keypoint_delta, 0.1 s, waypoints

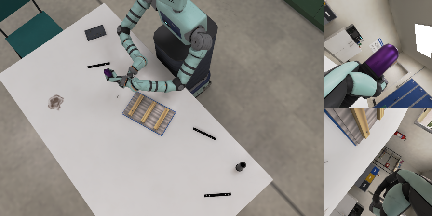R -363 1748 815, -95 29 -13, 14 1 -99, 0, tips 15 34 91, 16 45 92, 6 36 59. L -408 1576 837, -53 -27 80, 83 0 55, 0, tips 31 -52 88, 16 -28 64, 5 -27 62. Base. Camera 1909, -4 94 34, 100 5 0

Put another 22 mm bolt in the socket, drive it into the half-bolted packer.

R500499500500502505501502496t500501500i501498498m500500500 L502502501499500501499500501t498489494i501490477m501490482 B500499500
